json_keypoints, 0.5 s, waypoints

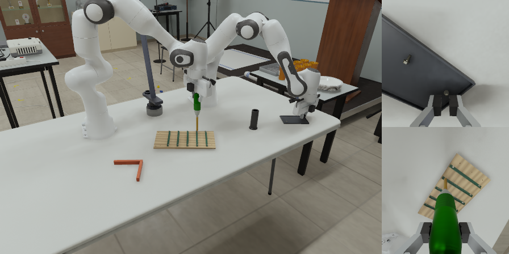R 360 70 220, 1 -3 -100, 100 0 1, 36. L 565 701 26, 0 0 -100, -7 100 0, 10. Camera 1429 -676 786, -73 48 -49, 55 83 0
{"right": {"points": [359.6, 72.7, 340.3, 332.5, 69.6, 220.2, 388.5, 69.5, 220.6]}, "left": {"points": [565.2, 700.8, 145.7, 564.3, 715.6, 25.7, 566.5, 685.5, 25.8]}}

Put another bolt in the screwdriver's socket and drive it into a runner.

{"right": {"points": [359.6, 73.4, 333.4, 350.3, 70.2, 213.4, 370.7, 70.1, 213.5]}, "left": {"points": [556.6, 700.8, 137.8, 555.5, 715.5, 17.7, 557.9, 685.5, 17.8]}}
